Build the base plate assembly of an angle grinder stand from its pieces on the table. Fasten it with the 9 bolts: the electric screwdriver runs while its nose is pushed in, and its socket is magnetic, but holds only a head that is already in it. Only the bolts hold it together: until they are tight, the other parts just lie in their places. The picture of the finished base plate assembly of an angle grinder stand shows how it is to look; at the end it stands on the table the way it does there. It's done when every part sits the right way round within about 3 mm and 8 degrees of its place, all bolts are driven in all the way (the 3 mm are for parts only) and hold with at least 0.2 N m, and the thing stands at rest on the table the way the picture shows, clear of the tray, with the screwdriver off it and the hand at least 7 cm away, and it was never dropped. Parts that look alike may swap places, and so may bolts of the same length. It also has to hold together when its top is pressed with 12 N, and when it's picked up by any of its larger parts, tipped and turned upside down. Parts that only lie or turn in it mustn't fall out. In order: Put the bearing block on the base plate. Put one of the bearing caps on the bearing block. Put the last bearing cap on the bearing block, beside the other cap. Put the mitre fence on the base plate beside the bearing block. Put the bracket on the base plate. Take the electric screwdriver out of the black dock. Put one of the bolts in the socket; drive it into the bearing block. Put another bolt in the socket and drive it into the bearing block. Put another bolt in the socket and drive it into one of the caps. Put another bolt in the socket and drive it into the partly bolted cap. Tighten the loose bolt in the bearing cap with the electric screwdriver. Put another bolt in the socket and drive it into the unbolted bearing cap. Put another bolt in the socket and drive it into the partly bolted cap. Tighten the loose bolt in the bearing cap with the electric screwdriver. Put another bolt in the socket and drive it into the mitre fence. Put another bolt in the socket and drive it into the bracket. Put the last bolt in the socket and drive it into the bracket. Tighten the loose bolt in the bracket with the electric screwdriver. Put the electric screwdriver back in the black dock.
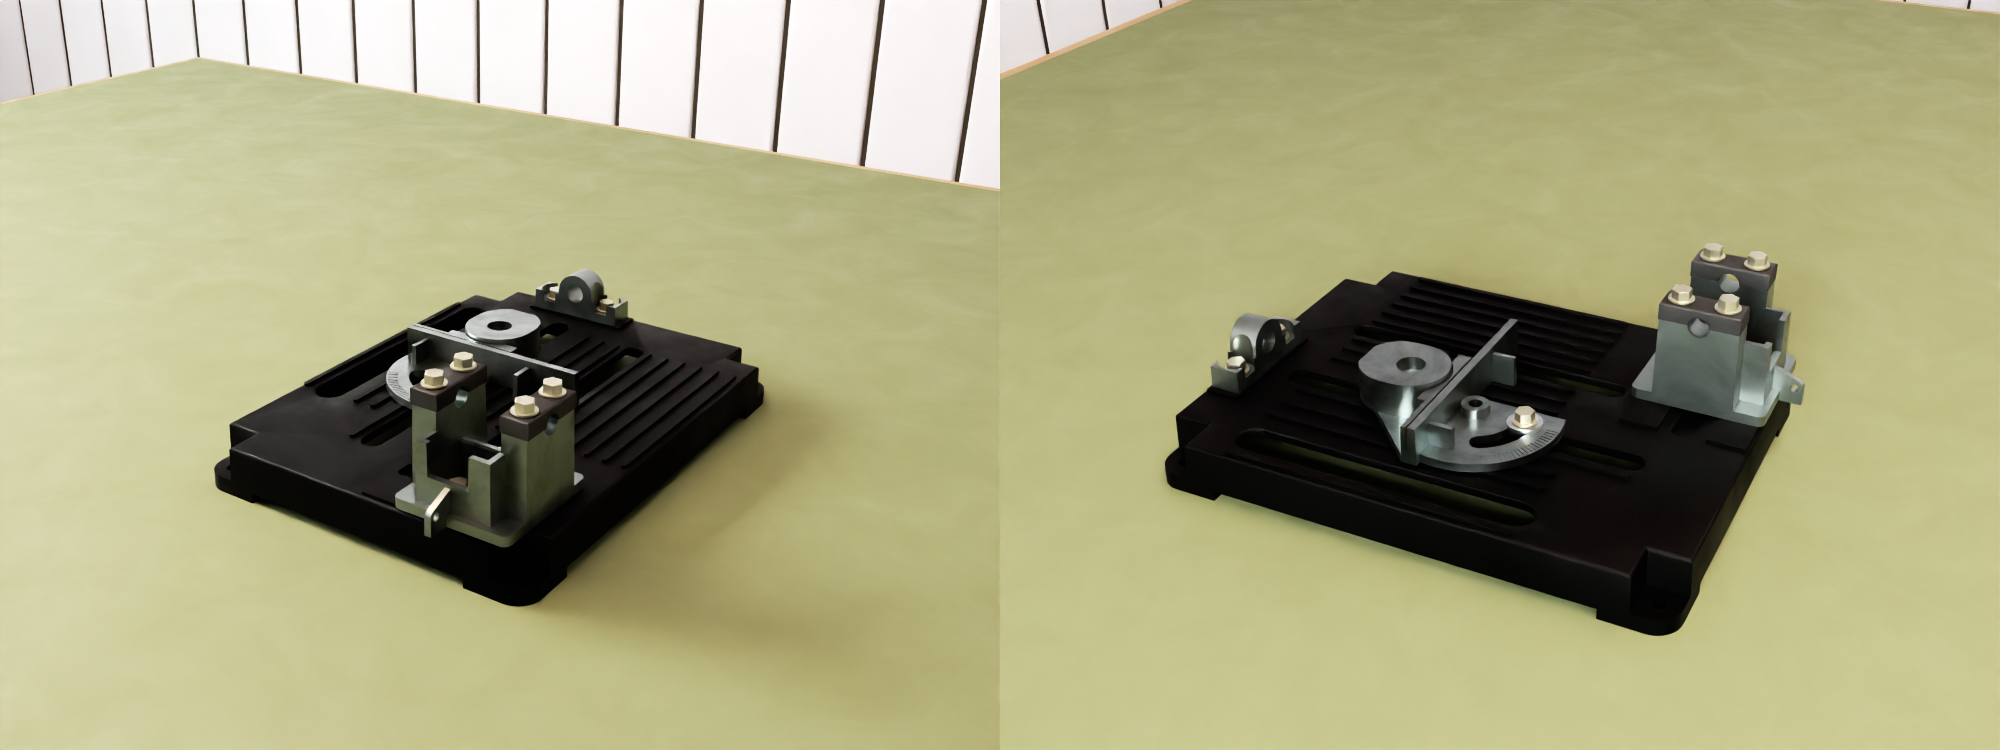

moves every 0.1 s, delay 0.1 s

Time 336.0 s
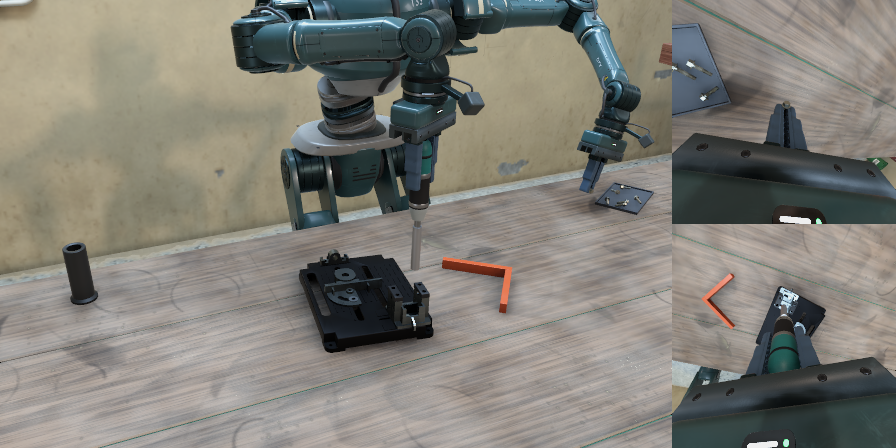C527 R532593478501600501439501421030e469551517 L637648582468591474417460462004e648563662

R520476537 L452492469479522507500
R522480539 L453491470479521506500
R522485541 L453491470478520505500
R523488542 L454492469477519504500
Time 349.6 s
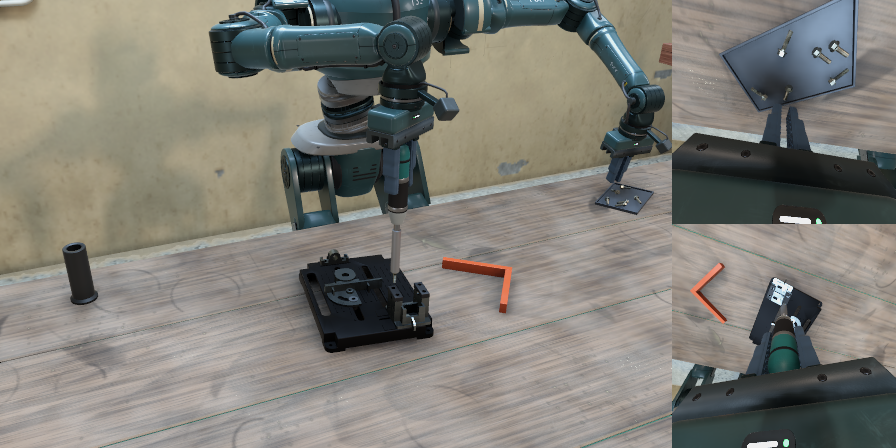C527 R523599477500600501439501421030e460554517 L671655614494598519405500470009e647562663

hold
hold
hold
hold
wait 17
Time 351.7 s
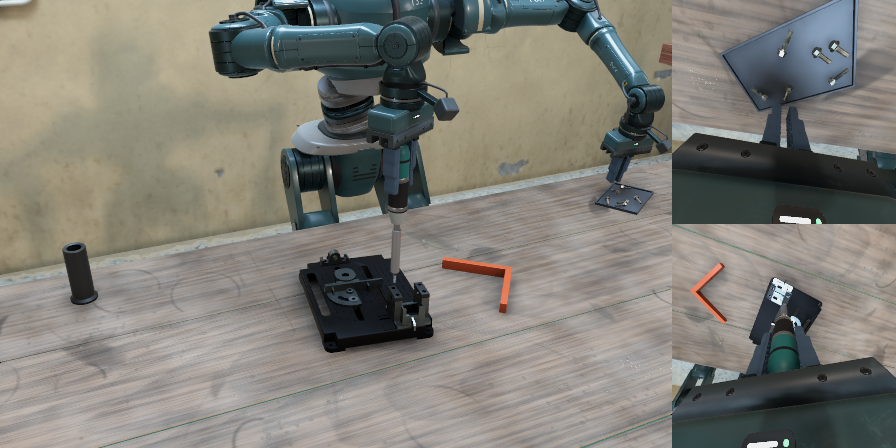C527 R523599477500600501439501421030e460554517 L671655614494598519405500470009e647562663

hold
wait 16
L500501500
R499500500 L501502499
R499502499 L502505497500501500500
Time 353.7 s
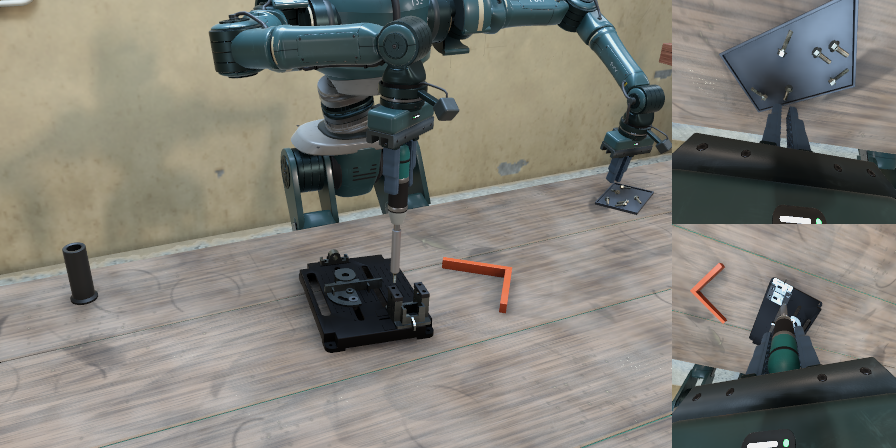C527 R523599477500600501439501421030e460554517 L671655614494598519405500470009e647563662

R499504500 L502507495
R499505500 L502509496500502500500
R499505501 L502511497
R500504501 L501511499
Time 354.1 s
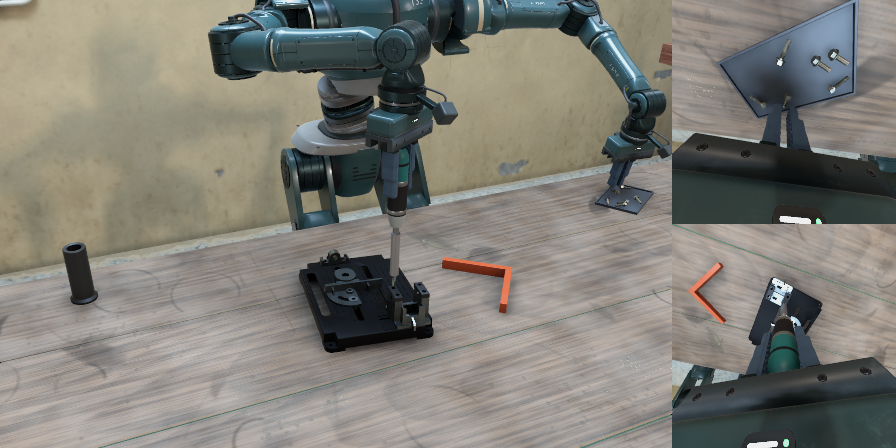C527 R522601476500600501439501421030e459555517 L672658613494598519404500472009e648566660

R500502501 L501508500
R500502500 L500505500
L500502500
R500502500
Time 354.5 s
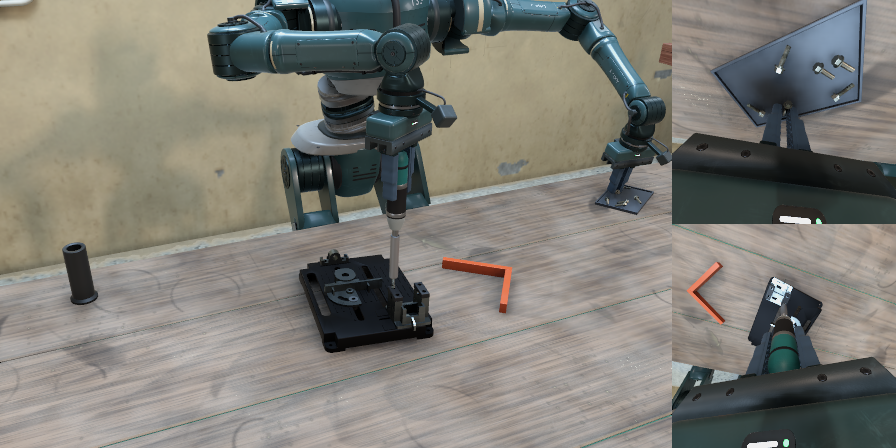C527 R522601477500600501439501421030e459555517 L672661612494598519404500472009e648567659

L500501500500500500491
hold
hold
hold
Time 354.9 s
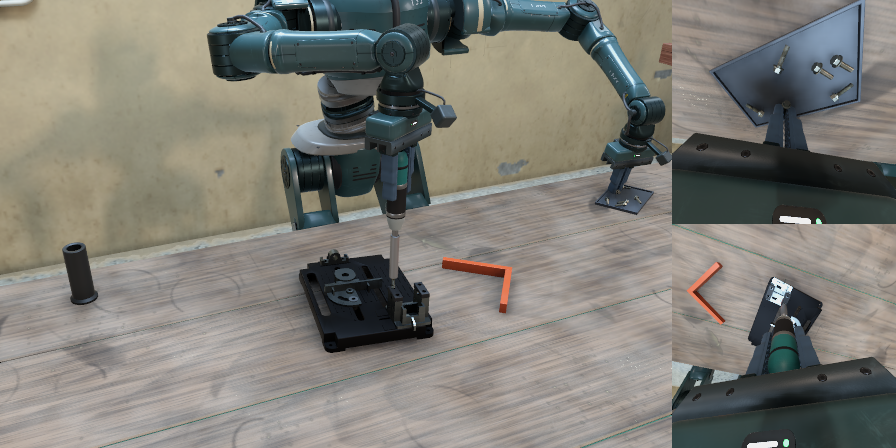C527 R522601477501600501439501421030e459555517 L672661612494598519404500472004e648567659

hold
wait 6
R500502499
R501502499
hold
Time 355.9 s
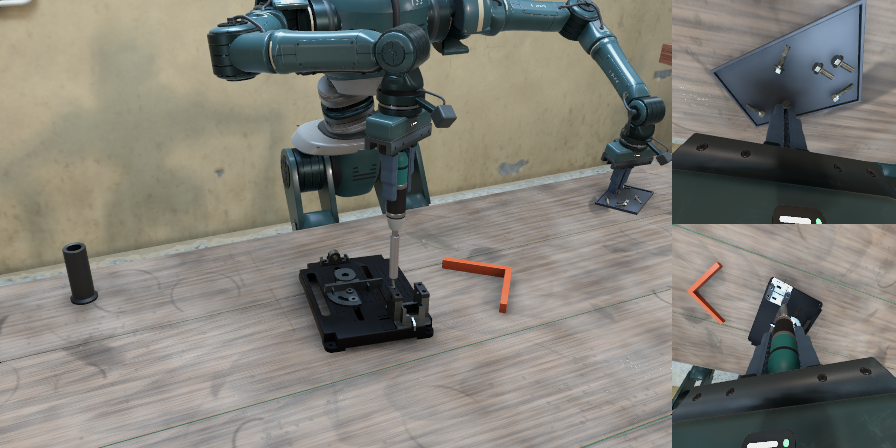C527 R522601477501600501439501421030e459555517 L672661612494598519404500472004e648567659

R501502500
hold
R500501501
hold
R499501501
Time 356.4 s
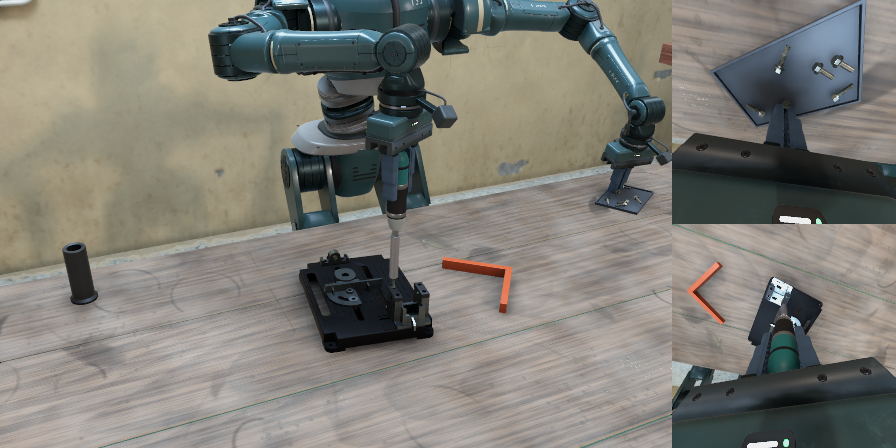C527 R522601477500600500439501421030e459555517 L672661612494598519404500472004e648567659

R498502500
hold
R499502498
R500502497
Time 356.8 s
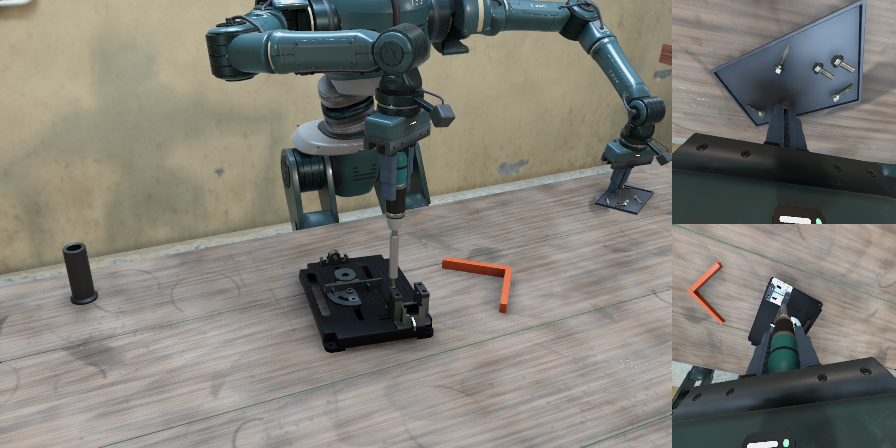C527 R522601477501600500439501421030e458556517 L672661612494598519404500472004e648567659

R501502498
R502502499
hold
R500502500
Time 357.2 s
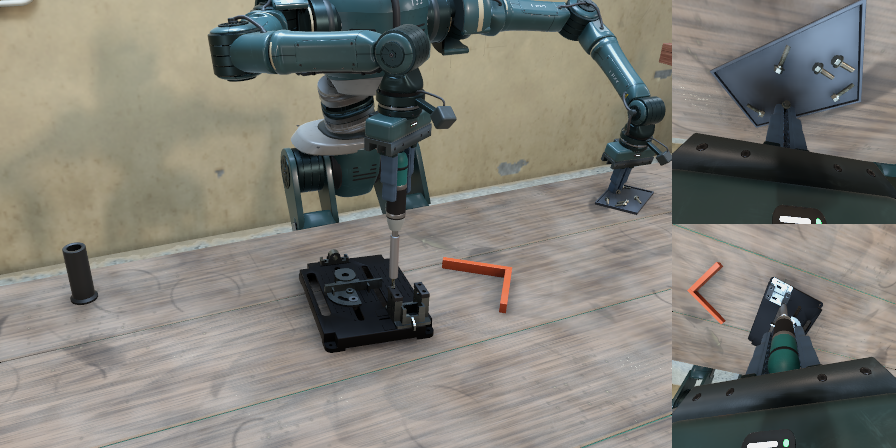C527 R522601476501600501439501421030e459556517 L672661612494598519404500472004e648567659

R500503501
hold
R500503500
hold
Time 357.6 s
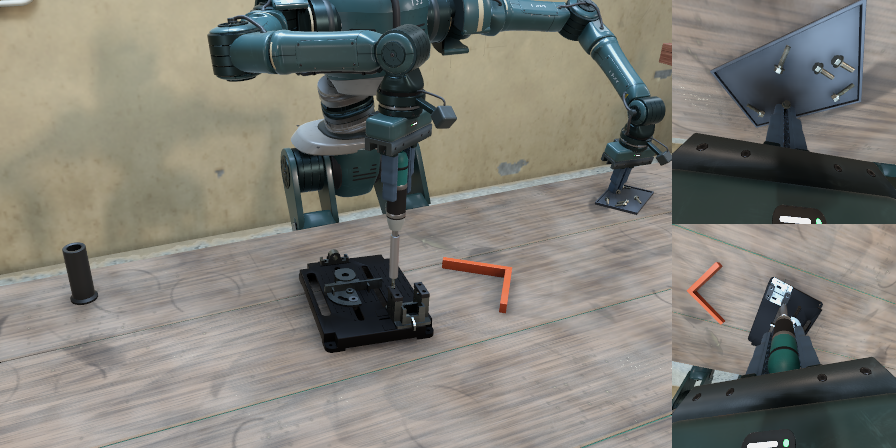C527 R522602477501600501439501421030e459556517 L672661612494598519404500472004e648567659

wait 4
R500501499
hold
R501501498
R502501499
R502501501
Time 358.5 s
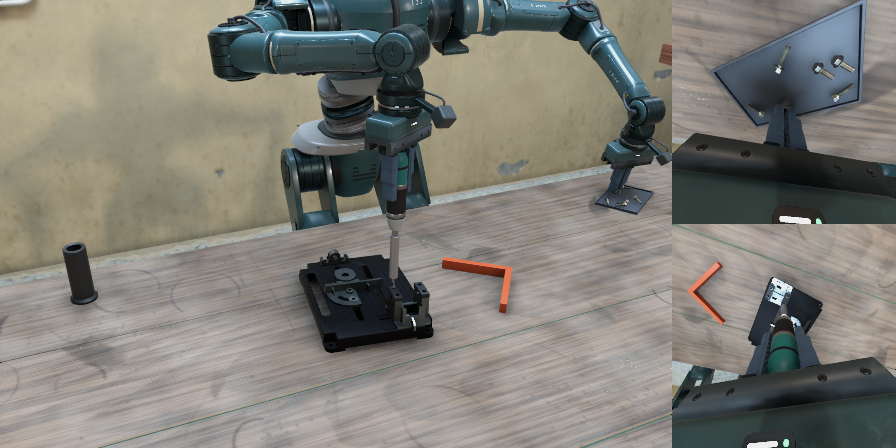C527 R522601476500600501439501421030e460555517 L672661612494598519404500472004e648567659

R501501502
R500501502500500500500
R499501501
R498502500
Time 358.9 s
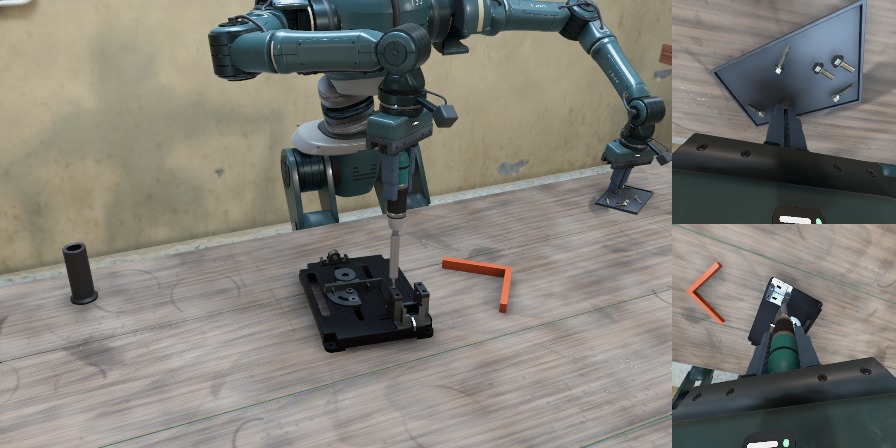C527 R522601477500600500439500421030e459555517 L672661612494598519404500472004e648567659

R497502499
R498502498
R500501497
R501501497
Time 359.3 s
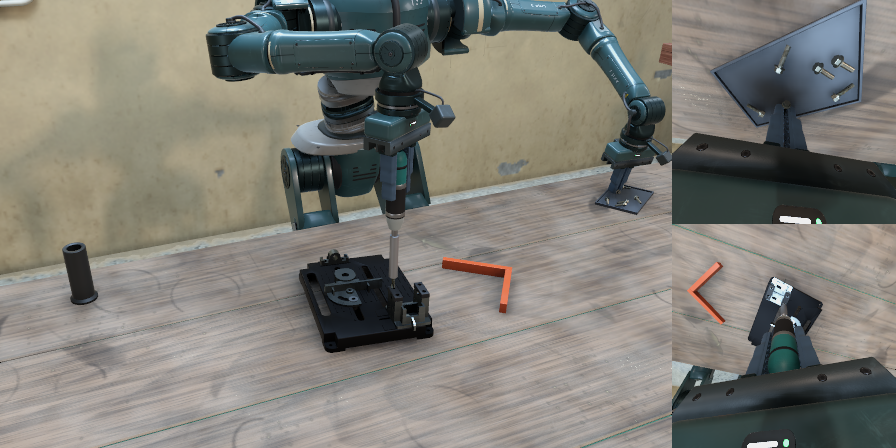C527 R522601477501600501439501421030e458556517 L672661612494598519404500472004e648567659

R502501498
R503501500
R503501501
R502501503
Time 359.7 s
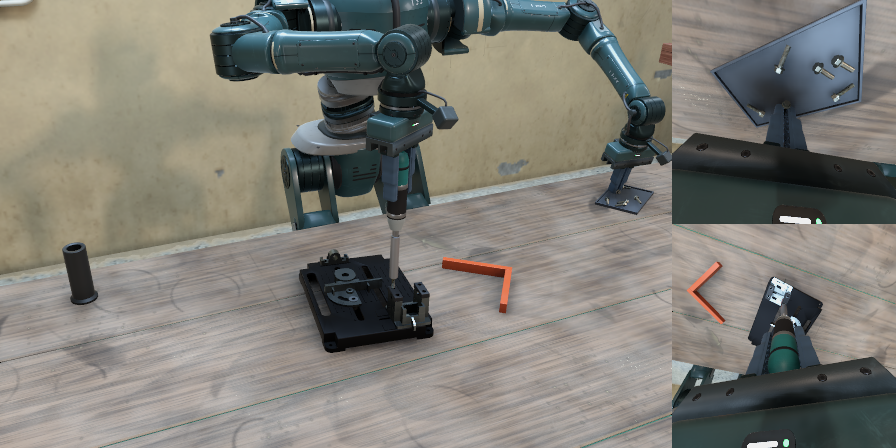C527 R523601476500600501439501421030e460555517 L672661612494598519404500472004e648567659

R500501503
R499502501
hold
R499503499
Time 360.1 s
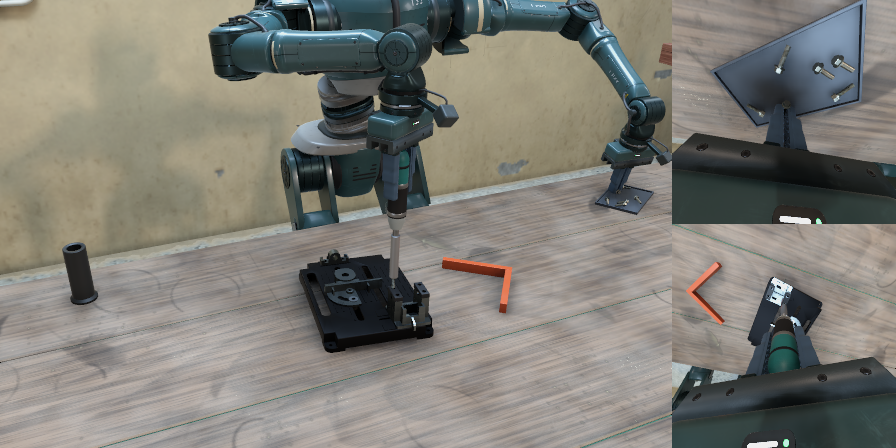C527 R522601477500600500439500421030e459555517 L672661612494598519404500472004e648567659

R499504499
hold
hold
hold
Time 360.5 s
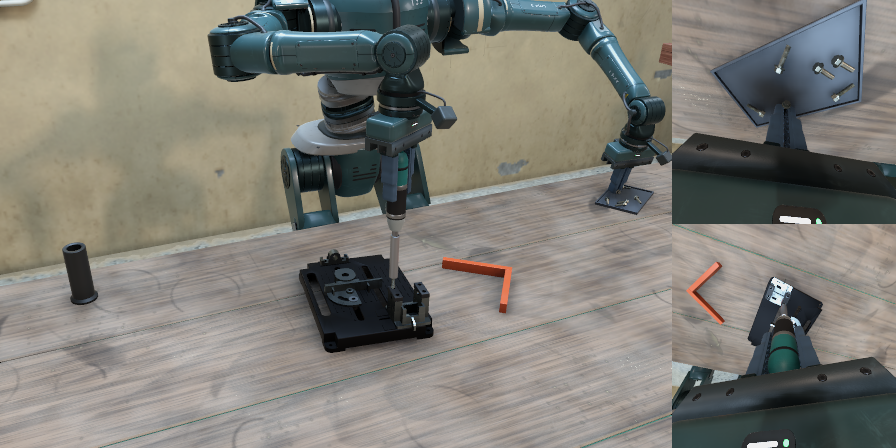C527 R522602477500600501439501421030e459556517 L672661612494598519404500472004e648567659

hold
hold
R500501499
R501499499
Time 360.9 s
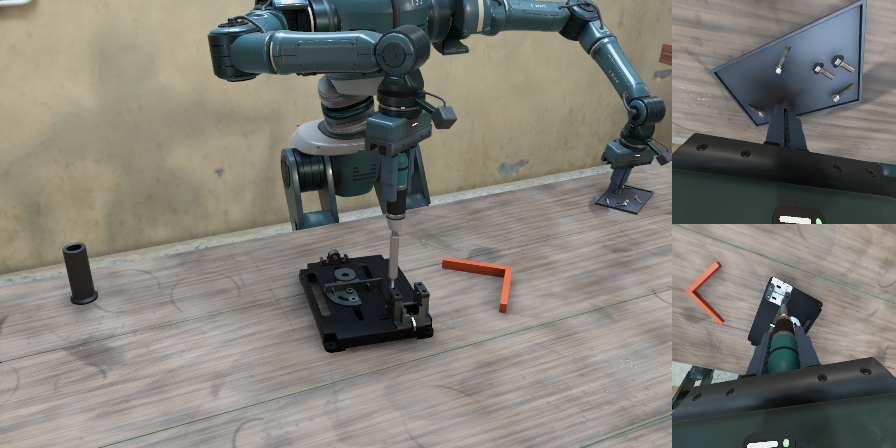C527 R522602477500600501439501421030e459556517 L672661612494598519404500472004e648567659

R501499498
R501500497
R502500498
R503500501
